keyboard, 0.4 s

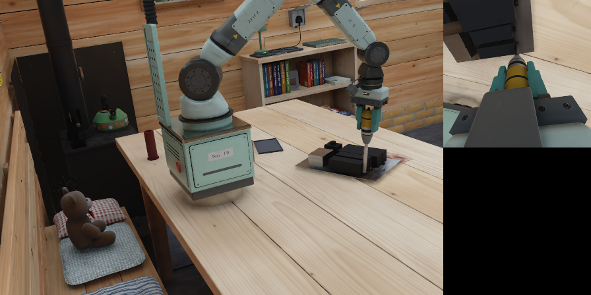R 392 452 1355, -6 100 6, 74 8 -66, 35. Camera 622, -4 33 94, 99 11 0

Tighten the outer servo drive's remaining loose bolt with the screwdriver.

> a1 f6 x35
